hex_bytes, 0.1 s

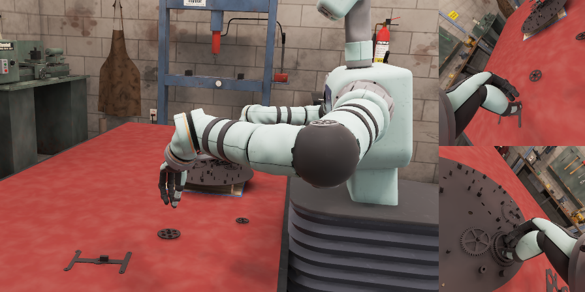R 39 444 1531, -4 100 -3, -100 -4 -5, 10, tips 12 28 104, 20 50 105, 5 51 105. L -86 347 859, -1 100 0, 56 0 -83, 10, tips 12 -28 104, 20 -50 105, 5 -50 105. Base. Camera 501, 1 25 97, 100 -5 0

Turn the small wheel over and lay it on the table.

7FF7FF7DA8247EC800DE3800800800800800800800800800800800800800800800E17800800800800800800800800800800800800
